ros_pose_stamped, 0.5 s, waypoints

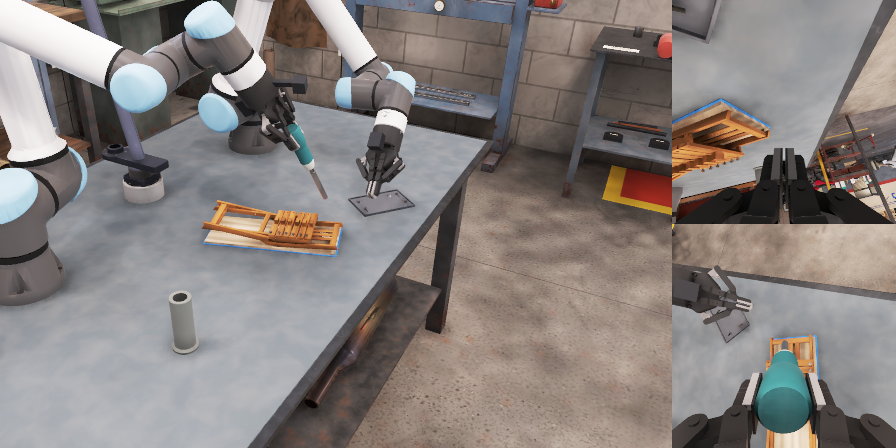R 485 -64 296, 35 43 -83, 30 -89 -34, 34. L 584 150 107, 10 -72 -69, 97 -7 21, 2. Camera 1077 -1069 772, -38 78 -51, 89 45 3
right_pose: {position: {x: 0.4849, y: -0.0641, z: 0.2960}, orientation: {x: -0.950, y: -0.112, z: -0.207, w: 0.203}}
right_gripper: {position: 0.0338}
left_pose: {position: {x: 0.5842, y: 0.1495, z: 0.1071}, orientation: {x: 0.700, y: 0.596, z: -0.211, w: 0.333}}
left_gripper: {position: 0.0018}

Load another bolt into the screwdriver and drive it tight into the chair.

right_pose: {position: {x: 0.5291, y: 0.0212, z: 0.3112}, orientation: {x: -0.955, y: 0.001, z: -0.198, w: 0.222}}
right_gripper: {position: 0.0000}
left_pose: {position: {x: 0.5842, y: 0.1495, z: 0.1071}, orientation: {x: 0.699, y: 0.596, z: -0.211, w: 0.333}}
left_gripper: {position: 0.0000}
